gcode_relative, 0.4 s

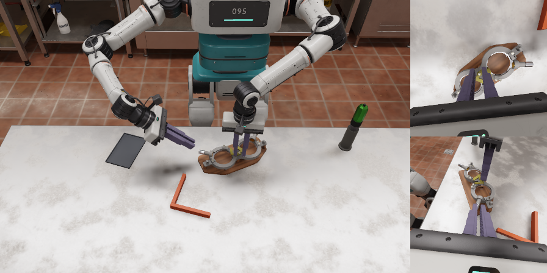R 475 -171 95, 2 76 -65, 100 -3 0, 8. L 489 -1 66, 0 0 -100, -12 -99 0, 18. Base. Camera 1245 -138 984, -67 2 -74, 2 100 0

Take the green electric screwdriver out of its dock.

T1 G91 G1 X0.0 Y0.0 Z0.0 A0.0 B0.0 C0.0 S8.8
T2 G91 G1 X-5.7 Y29.5 Z30.7 A0.1 B-0.1 C-3.3 S60.0
